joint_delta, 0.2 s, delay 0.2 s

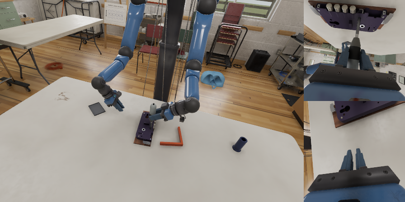R joints 3 26 60 27 -100 85, 538 -141 68, -20 47 -86, 98 10 -18, 14. L joints 5 29 60 52 -94 -94, 599 88 150, 0 -79 -61, 100 0 0, 34. Torso joints 727. Base. Camera 1161 206 724, -75 -18 -64, -30 95 8

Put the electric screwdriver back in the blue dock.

R500498503500499500500 L499491552499476533490 B500500500
